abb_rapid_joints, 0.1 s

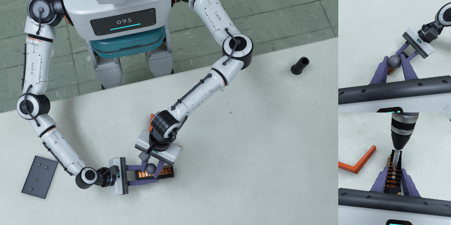R joints 63 25 -75 55 125 -56 100, 597 -22 28, 8 83 -56, 99 -10 0, 38. L joints 101 15 -98 77 91 -64 24, 600 -21 184, 34 -28 -90, -63 -78 0, 35. Torso joints 302. Base. Camera 727 7 1278, -27 7 -96, 22 97 1
T_ROB_R: MoveAbsJ [63.0,25.4,-74.9,54.5,125.2,-55.6,99.8], vmax, fine, tool0;
T_ROB_R: g_MoveTo 38.3;
T_ROB_L: MoveAbsJ [101.5,15.1,-98.0,77.0,91.3,-63.9,24.4], vmax, fine, tool0;
T_ROB_L: g_MoveTo 35.4;
Set_torso [301.9];
Set_base [0.0,0.0,0.0];

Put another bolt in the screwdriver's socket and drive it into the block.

T_ROB_R: MoveAbsJ [63.1,25.4,-74.9,54.5,125.2,-55.6,99.8], vmax, fine, tool0;
T_ROB_R: g_MoveTo 28.6;
T_ROB_L: MoveAbsJ [101.1,15.2,-98.1,77.0,91.0,-63.5,24.4], vmax, fine, tool0;
T_ROB_L: g_MoveTo 25.9;
Set_base [-0.2,0.0,0.0];
